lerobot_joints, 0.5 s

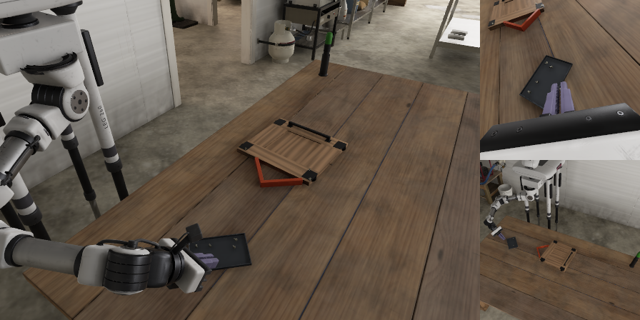R joints 71 77 -89 94 -59 68 -66, 758 -52 70, 12 74 -66, 99 -16 -1, 5. Torso joints 569. Base. Camera 1054 -375 672, -45 66 -60, 83 56 0
{"j1.pos": 71.4, "j2.pos": 77.3, "j3.pos": -88.7, "j4.pos": 93.9, "j5.pos": -59.0, "j6.pos": 68.5, "j7.pos": -65.9, "grip.pos": 5, "t1.pos": 569.2, "forward.pos": 0.0, "left.pos": 0.0, "turn_left.pos": 0.0}

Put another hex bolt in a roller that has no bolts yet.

{"j1.pos": 77.6, "j2.pos": 97.1, "j3.pos": -98.0, "j4.pos": 110.2, "j5.pos": -78.0, "j6.pos": 46.2, "j7.pos": -13.5, "grip.pos": 4, "t1.pos": 566.9, "forward.pos": 0.0, "left.pos": 0.2, "turn_left.pos": 0.0}
